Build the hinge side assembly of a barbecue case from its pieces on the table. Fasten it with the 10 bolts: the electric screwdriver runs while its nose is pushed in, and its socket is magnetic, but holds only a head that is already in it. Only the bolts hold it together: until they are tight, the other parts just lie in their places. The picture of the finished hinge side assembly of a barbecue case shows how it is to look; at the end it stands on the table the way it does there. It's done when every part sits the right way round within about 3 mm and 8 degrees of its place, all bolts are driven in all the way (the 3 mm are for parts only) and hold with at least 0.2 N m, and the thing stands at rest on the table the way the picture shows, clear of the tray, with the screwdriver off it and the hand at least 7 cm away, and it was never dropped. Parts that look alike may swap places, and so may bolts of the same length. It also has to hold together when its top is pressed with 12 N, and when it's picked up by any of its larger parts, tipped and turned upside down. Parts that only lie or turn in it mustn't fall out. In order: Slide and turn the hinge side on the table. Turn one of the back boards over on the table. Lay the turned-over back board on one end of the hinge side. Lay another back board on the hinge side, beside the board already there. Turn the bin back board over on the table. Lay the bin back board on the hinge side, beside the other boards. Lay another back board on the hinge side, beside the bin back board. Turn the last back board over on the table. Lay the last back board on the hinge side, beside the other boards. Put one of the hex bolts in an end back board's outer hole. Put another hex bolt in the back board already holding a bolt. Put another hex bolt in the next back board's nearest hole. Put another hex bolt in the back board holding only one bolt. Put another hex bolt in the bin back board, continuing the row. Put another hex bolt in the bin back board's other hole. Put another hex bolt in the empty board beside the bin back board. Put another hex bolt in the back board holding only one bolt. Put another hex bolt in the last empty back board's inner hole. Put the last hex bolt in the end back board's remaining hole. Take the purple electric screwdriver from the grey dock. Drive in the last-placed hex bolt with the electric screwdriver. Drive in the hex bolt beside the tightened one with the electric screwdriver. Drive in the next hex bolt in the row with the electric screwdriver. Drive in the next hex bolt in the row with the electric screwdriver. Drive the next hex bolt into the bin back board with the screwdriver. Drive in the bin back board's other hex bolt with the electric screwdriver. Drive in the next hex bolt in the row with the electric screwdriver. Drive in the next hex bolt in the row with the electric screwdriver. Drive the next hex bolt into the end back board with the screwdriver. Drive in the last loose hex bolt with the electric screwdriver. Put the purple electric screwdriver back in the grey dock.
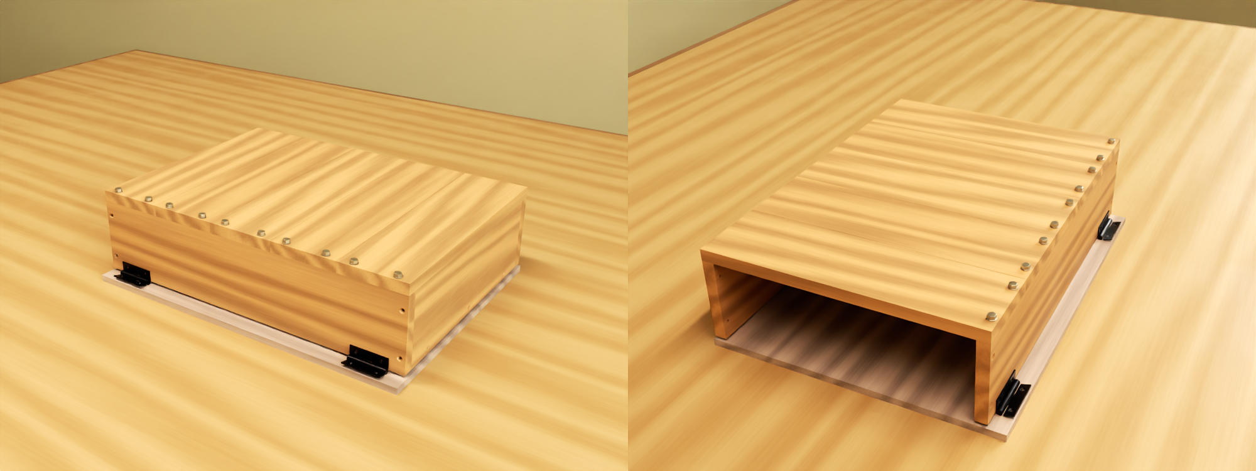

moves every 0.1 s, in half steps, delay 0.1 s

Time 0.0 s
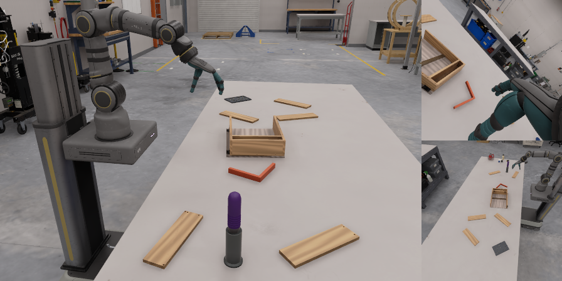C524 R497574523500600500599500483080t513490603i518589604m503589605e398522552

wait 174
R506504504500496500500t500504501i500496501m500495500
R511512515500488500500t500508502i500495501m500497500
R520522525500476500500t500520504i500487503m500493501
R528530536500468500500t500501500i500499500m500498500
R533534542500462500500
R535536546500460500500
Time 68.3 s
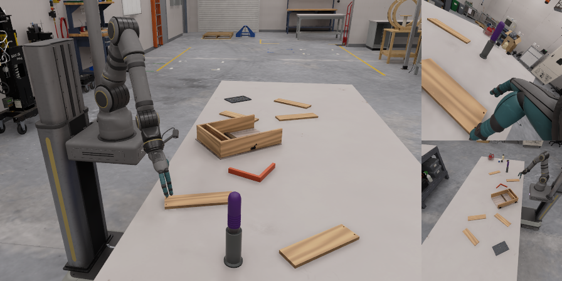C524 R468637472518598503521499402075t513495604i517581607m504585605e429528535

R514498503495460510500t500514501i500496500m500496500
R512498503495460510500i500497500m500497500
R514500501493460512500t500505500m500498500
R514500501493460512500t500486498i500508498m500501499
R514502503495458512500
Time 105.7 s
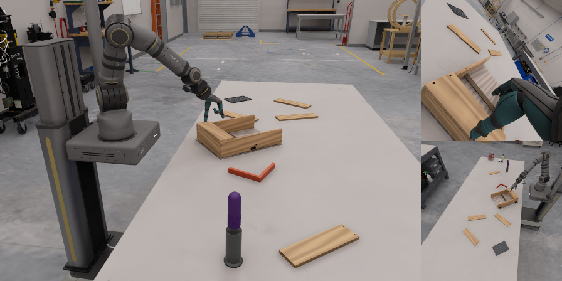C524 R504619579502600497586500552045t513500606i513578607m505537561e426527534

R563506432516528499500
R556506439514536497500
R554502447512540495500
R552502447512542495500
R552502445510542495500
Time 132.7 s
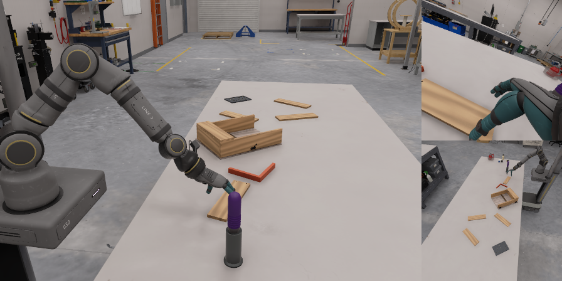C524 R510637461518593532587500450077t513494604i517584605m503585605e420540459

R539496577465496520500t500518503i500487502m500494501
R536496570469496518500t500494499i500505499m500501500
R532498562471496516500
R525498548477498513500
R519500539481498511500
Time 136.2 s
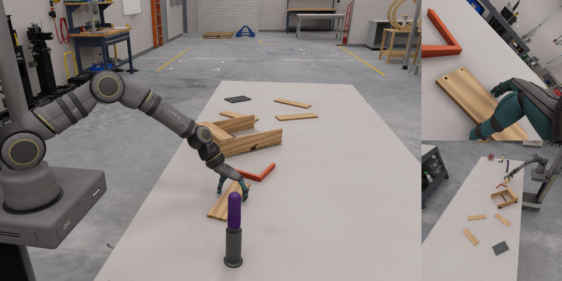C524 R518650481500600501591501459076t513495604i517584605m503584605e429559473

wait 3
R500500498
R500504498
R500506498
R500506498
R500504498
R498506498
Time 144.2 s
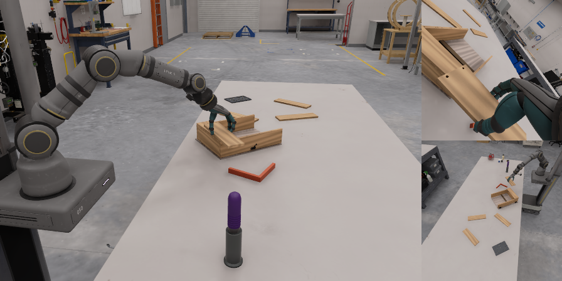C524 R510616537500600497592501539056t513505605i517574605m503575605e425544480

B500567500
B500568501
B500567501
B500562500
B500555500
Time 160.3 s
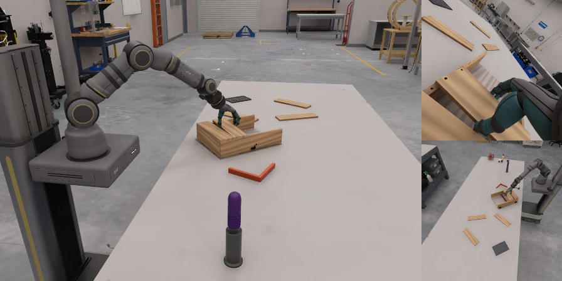C524 R518631590497600504592501540056t513505605i518574606m503575605e439548536

R502502500t500499500i500501500m500501500
Rt500499500i500502500m500502500
Rt500498500i500503500m500503500
Rm500502500
hold
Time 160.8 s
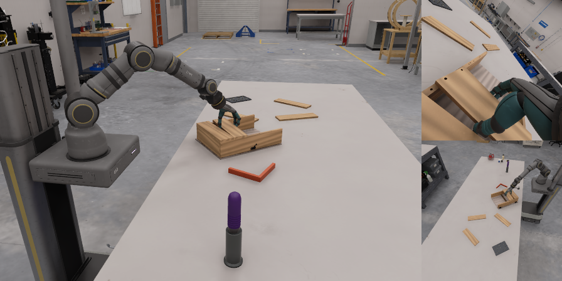C524 R518632591497600505592501540061t513503605i518576606m503577605e439548536

Rt500499500
R500498498498500502500t500498500i500501500m500501500
R500494502490500507500
R498492506479498511500t500497500
R497490510473498514500
R497490510473498514500
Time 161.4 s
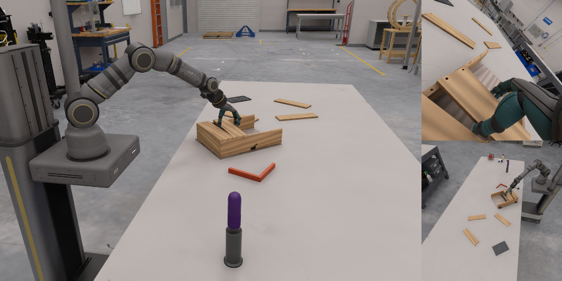C524 R518631591493600499592507540063t513502605i518578606m503578605e440550537

R497490508475498512500
R498490506481498511500
Rt500501500
hold
hold
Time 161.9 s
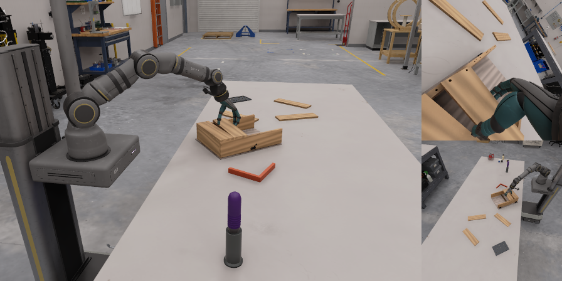C524 R517630592484597482590522539065t513500605i518578606m503578605e442556542

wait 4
R498500496
R496500496
R492500495
R490498497
R488498497
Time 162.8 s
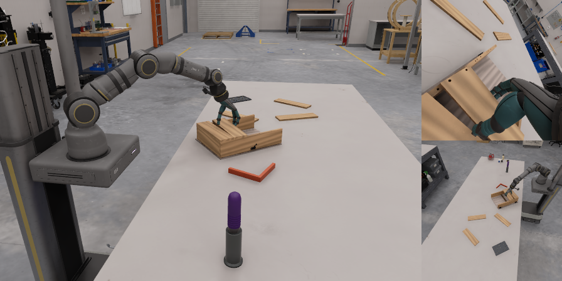C524 R516630592484597482590522539065t513501605i518578606m503578605e441556542

R490498497
R490500497
R490498497
R490500495
R490500495
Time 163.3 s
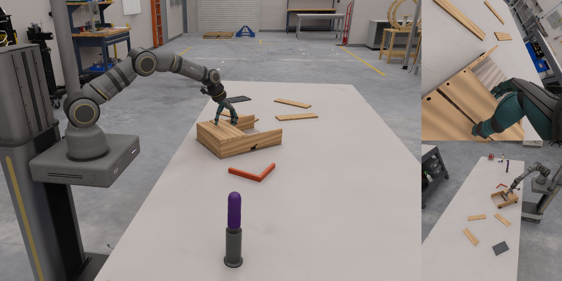C524 R514630592484597482590522539065t513501605i518578606m503578605e440553542

R490500493
R492498493
R500498498
hold
R502500500m501496500
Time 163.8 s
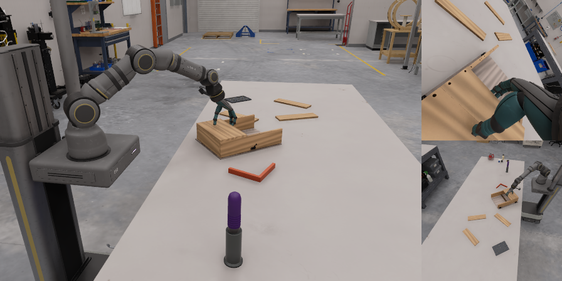C524 R513630591484597482590522539067t513501605i518581605m503581605e439552541

Ri500497500
Rm501497500
Rm500497500
Ri499498500m500497500
Rt500498500i499499500m500498500
R500482496502500496500t500494500i499504500m500503500
R500458496505500492500i500505500m500504500
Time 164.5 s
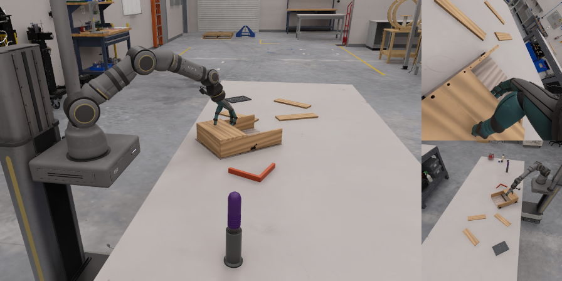C524 R513630592484597482590522539066t513500605i517579605m503579605e440552541

R505446492509500485500m500504500
R507452490512500477500m500503500
R507466490514500475500
R505474492514500475500
R504484494509500483500
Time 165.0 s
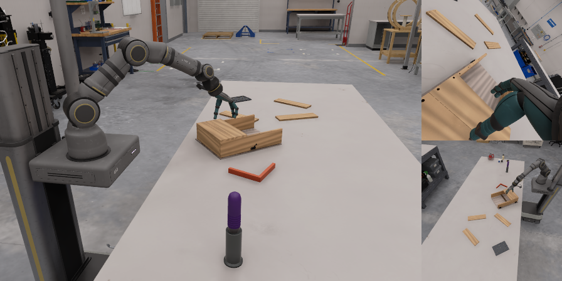C524 R515621591498599490592506540076t513495605i517584605m503584605e434544539

R502492496
hold
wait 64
Rm500499500
Rt500499500i499502500m500486497
Rt500497499i497504499m500463484
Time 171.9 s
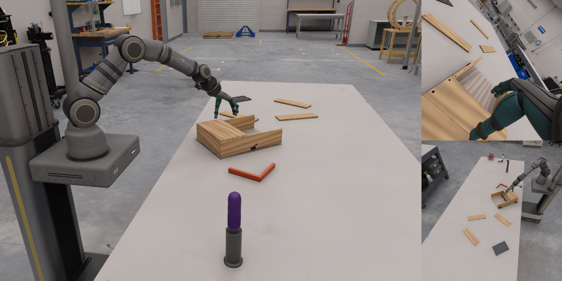C524 R515619590504600492592499540076t513495605i517584605m503584605e431542538

Rt500495499i496504499m501458468
Ri497503499m502468465
Rm502487475
hold
Rm500499494
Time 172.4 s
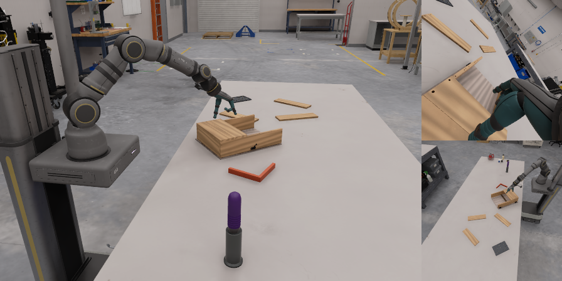C524 R515619590504600492592499540060t513490603i513589604m505537569e431542538

Rm500500496
hold
B500501500
B500508500
B500519500
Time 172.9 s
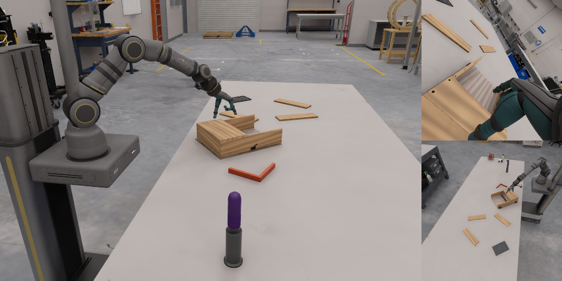C524 R515619590504600492592499540061t513490603i513589604m505537563e431542539

B500532500
B500543500
B501552499
B501559499
B501565499
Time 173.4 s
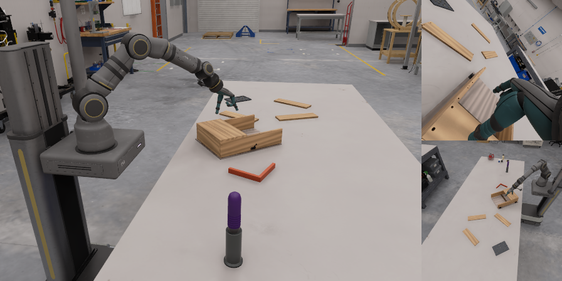C524 R518619607504600492592499540061t513490603i513589604m505537563e435542556

B500568500
B500569500
B500566499
B501562499
B501555500
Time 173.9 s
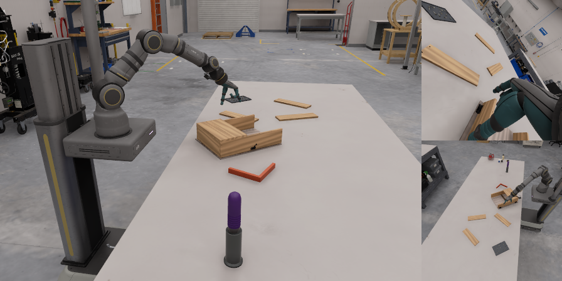C524 R525619641504600492592499539061t513490603i513589604m505537563e441542589

B500546500
B500535499
B500524499
B501512500
B505503500
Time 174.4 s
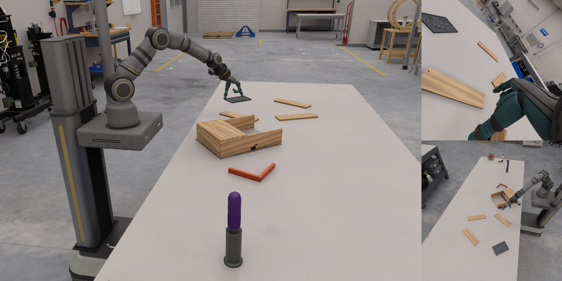C524 R529619663504600492592499539061t513490603i513589604m505537563e445542611

B511499500
B514499500
hold
hold
hold
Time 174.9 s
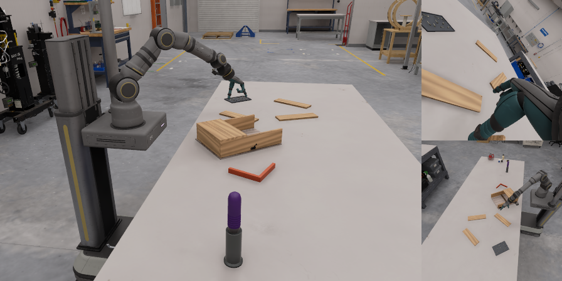C524 R534620662504600492592500539061t513490603i513589604m505537563e449542611

hold
hold
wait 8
Rt500504501i499496501
R493506510498496500500t500508502i499492502m500500499
R484514527496488498500t500504501i500496501
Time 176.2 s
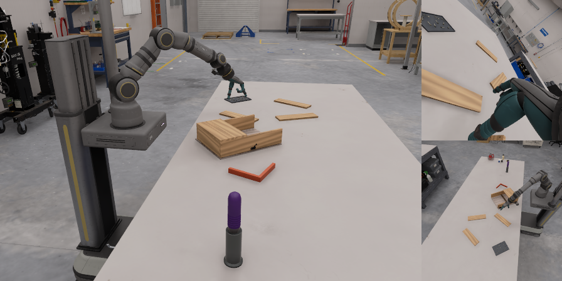C524 R533619662504600492592499539060t513490603i513588604m505537563e449542611

R473526550494480496500t500502500
R466534564492476493500i500501500
R461540576492472493500
R459542580490470493500m500500501
R459542578490468493500i500499500
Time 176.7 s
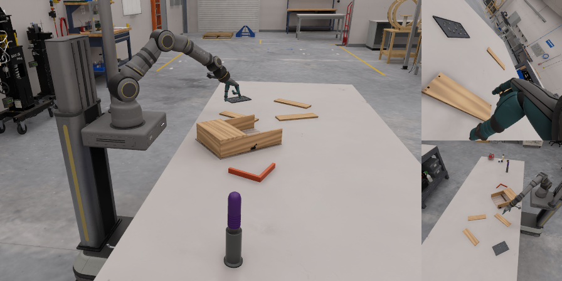C524 R527625673509599488585499552053t513495604i513584605m505537562e448545617

R461540574490470493500
R464536566492474495500
R468530558494478496500
R473526546494480496500
R477522539496484496500
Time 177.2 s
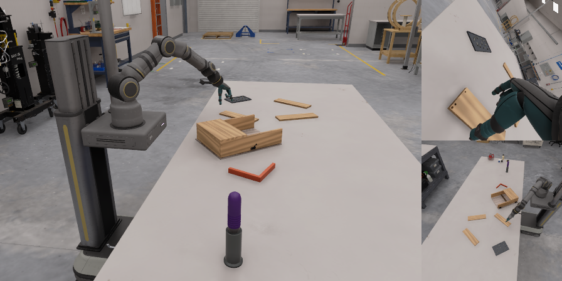C524 R519634690516597484572500569053t513495604i513583605m505537563e448552625

R486514527498488498500
hold
R500500502500498500500
hold
hold
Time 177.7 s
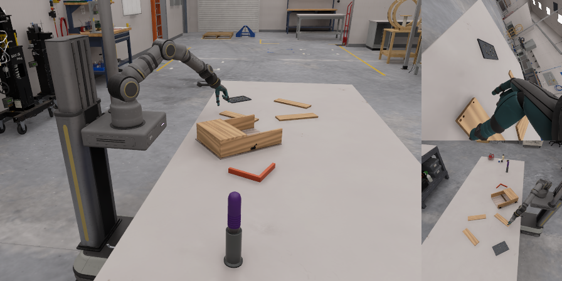C524 R516638696519597483566500575053t513495604i513583605m505537563e448555628

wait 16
R500508496
R504528494500498500500
R504544494500496500500
R507550492
R504548494
R502540496500498500500
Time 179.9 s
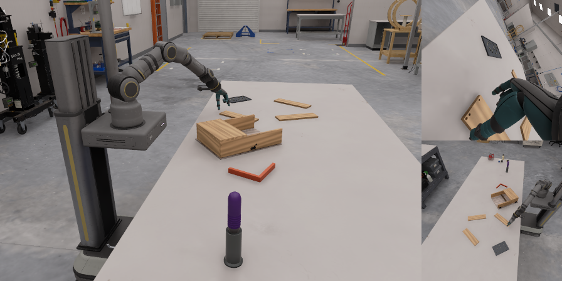C524 R517644695519597483565501576053t513495604i513583605m505537563e449558629

R500528498
hold
R500504498
hold
hold
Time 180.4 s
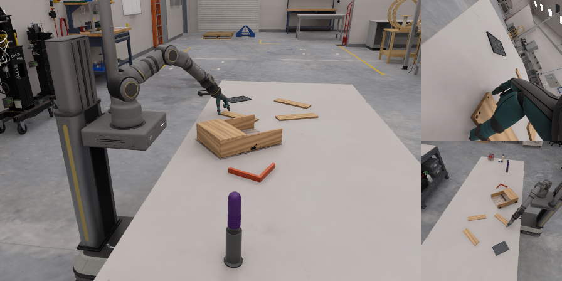C524 R517650694519597483564501577053t513495604i513583605m505537563e450562630

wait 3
R500500498
R500502498
R500506498
R500506498
R500506498
R500506498
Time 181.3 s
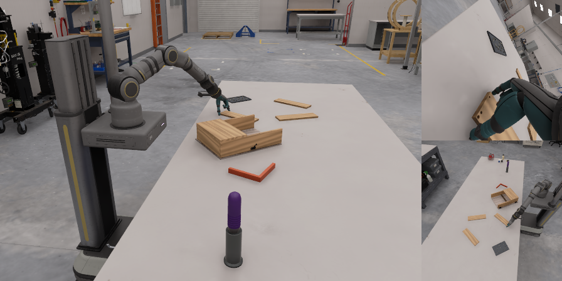C524 R517651694519597483564501577053t513495604i513583605m505537563e450562631

R500506498
R500498498
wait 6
Rt500502500i500499500
Rt500508500i500493500
R502498498t500512500i500488500
Rt500505501i500495501m500500499
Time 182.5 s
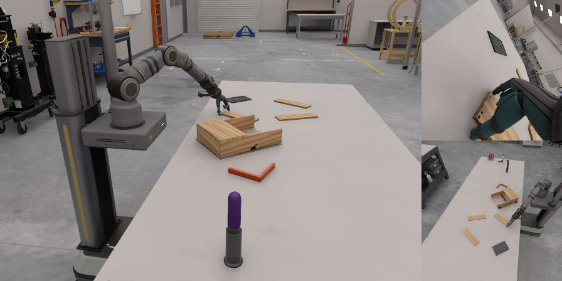C524 R517651694519597483564501577050t513497604i513582605m505537563e450563631

R502500498t500509501i501491501m500500497
Rt500512500i501489500
Rm500500497
Ri501489500m500500497
hold
Rm500500497
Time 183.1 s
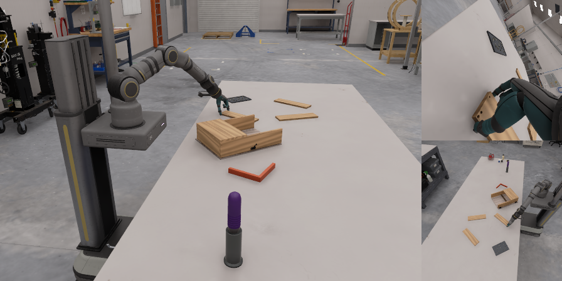C524 R517651695519597483564501577038t513505605i513575606m505537558e450563630

hold
Rm500500498
Rm500500498
Rt501510500m500500498
Rm500500498
Rm500501498
hold
hold
hold
hold
hold
hold
hold
Ri500490500
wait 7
R498488500502502500500
R496466502504502502500
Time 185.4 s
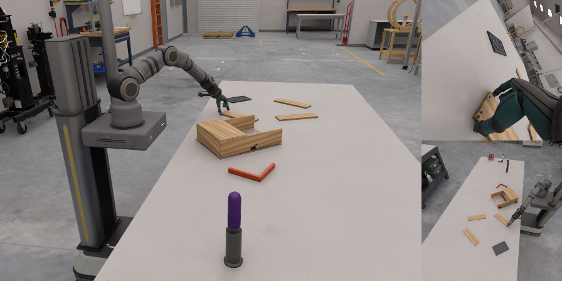C524 R517651695519597483564501577039t513505605i512575606m505538553e450563630

R492438505504500504500
R489416509506500506500
R487408511506500506500
R485404511506500506500
R483404513505500508500
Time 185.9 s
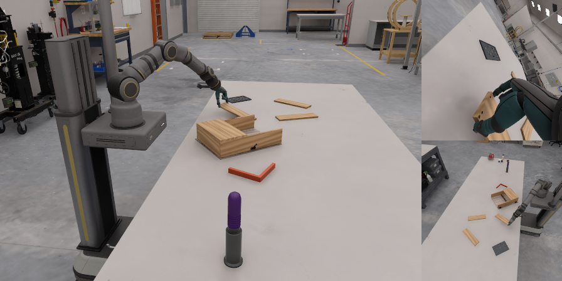C524 R515638696516598486565500576039t513505605i512575606m505538553e449555626

R483402513507500509500
R483404513507500509500
R483404511507500509500
R481404513507500510500t500511500i501489500
R481404515507500510500
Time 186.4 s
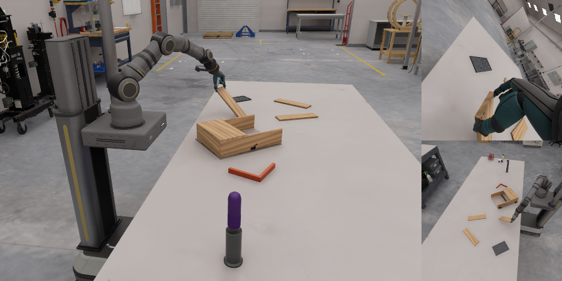C524 R511617700510599492564500576038t513505605i512574606m505538553e448547620

R483408513505500508500
R485416511506500506500
R490426507504500504500
R494434504
R498452500502500502500t500510499
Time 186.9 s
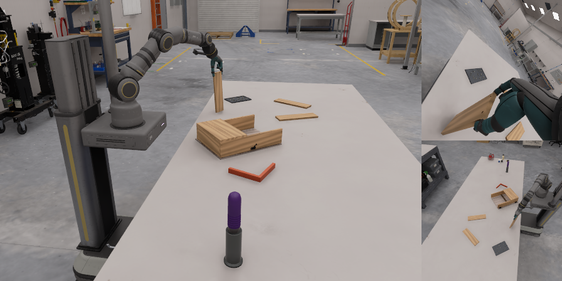C524 R508597703504600496564500576036t513506605i513573606m505538553e446544618

R500474498
hold
Ri501490500
R500498498
Rt501510500
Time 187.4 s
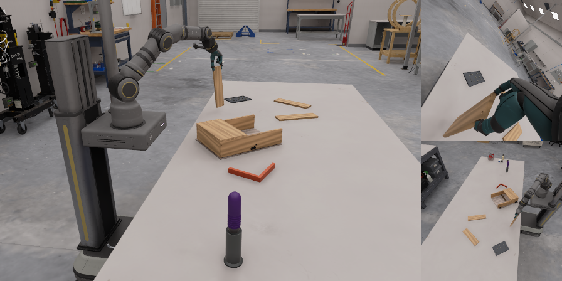C524 R507591703503600497564500576036t513507605i513573606m505538553e446544618

hold
B500502500
B500509500
B501519500
B501531500
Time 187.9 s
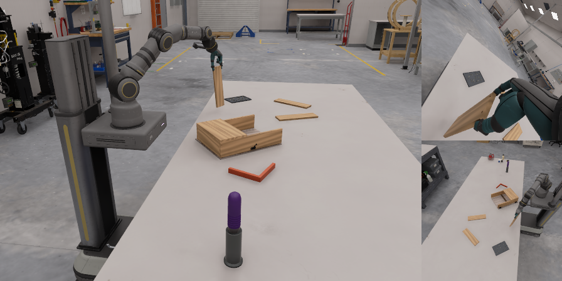C524 R507591704504600497564500576036t513507605i513573606m505538553e446544619

B501541500
B502550500
B502557500
B502563500
B502568500
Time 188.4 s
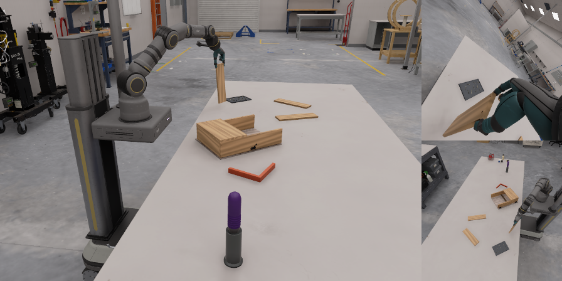C524 R512591726504600497564500576036t513507605i513573606m505538553e451544641

B503570500
B503570500
B502568499
B502565499
B502560500
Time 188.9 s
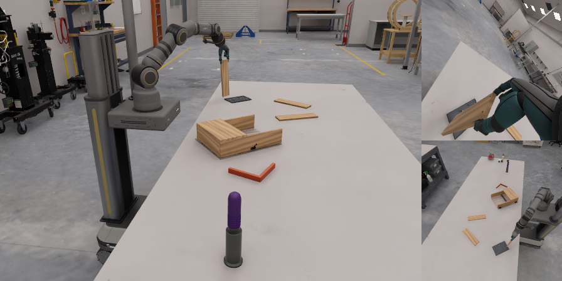C524 R520591761503600497565500576036t513507605i513573606m505538553e458544675

B502553500
B501544500
B501534500
B501524500
B501513500
